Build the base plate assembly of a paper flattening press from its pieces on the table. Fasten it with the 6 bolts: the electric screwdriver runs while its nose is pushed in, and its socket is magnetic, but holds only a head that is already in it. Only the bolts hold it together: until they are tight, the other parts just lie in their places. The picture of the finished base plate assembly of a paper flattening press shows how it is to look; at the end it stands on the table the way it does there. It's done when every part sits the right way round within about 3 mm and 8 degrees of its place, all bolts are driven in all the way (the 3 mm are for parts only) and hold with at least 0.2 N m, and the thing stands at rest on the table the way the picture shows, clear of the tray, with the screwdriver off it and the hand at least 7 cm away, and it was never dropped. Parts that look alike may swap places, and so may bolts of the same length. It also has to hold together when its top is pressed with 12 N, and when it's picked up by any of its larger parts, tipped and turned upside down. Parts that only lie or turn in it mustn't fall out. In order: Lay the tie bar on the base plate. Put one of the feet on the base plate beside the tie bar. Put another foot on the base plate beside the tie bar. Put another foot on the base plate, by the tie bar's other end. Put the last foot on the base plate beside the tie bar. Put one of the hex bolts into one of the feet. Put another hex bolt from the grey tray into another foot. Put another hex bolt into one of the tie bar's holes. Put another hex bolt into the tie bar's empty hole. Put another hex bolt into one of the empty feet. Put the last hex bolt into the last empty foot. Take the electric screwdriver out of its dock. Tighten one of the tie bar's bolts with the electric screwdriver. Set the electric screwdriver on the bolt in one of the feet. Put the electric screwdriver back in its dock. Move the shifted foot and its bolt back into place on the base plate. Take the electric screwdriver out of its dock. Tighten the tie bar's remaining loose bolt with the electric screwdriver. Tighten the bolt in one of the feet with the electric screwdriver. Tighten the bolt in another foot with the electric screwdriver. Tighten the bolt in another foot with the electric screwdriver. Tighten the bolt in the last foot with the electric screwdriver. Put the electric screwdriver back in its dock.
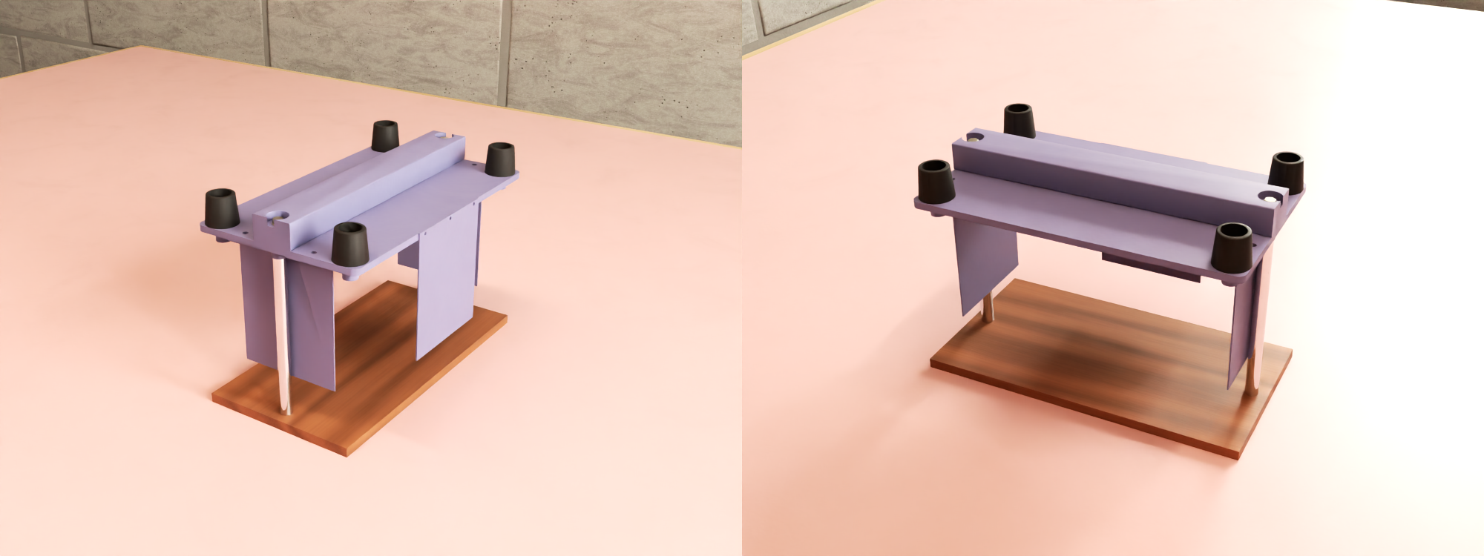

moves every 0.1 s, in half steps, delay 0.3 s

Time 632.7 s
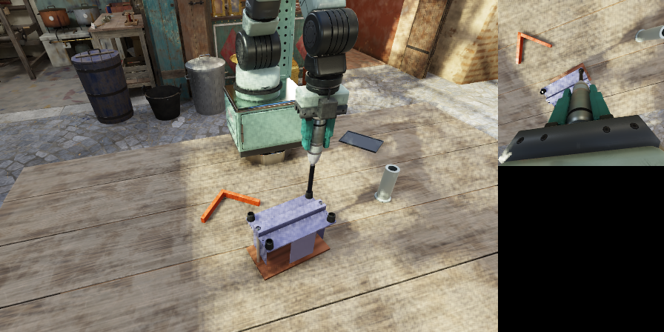C536 R537584384500600500599500514033e520472444

hold
hold
hold
hold
hold
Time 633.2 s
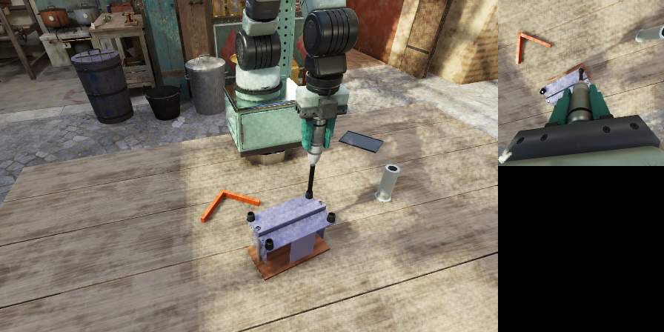C536 R537584384501600500599499514033e520472444

hold
hold
R499510504
hold
hold
